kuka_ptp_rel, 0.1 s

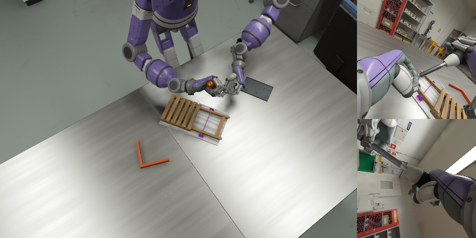R joints 19 28 -10 104 -22 28 -8, 534 -159 228, 100 9 3, -9 82 57, 0, tips 35 63 103, 20 37 70, 5 36 69, -9 32 63. L joints 75 34 -101 100 134 31 -1, 470 -79 105, 9 -91 -40, -100 -7 -7, 0, tips 18 -41 106, 19 -53 108, 6 -45 63, -10 -43 56. Torso joints 456. Base. Camera 899 -590 1100, -39 22 -89, 55 84 -3

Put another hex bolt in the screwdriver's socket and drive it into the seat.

R: PTP_REL {A1 0.72, A2 -0.09, A3 0.03, A4 -1.77, A5 0.38, A6 3.89, A7 -0.30}
L: PTP_REL {A1 -0.01, A2 0.03, A3 -0.01, A4 0.07, A5 -0.01, A6 0.03, A7 -0.02}
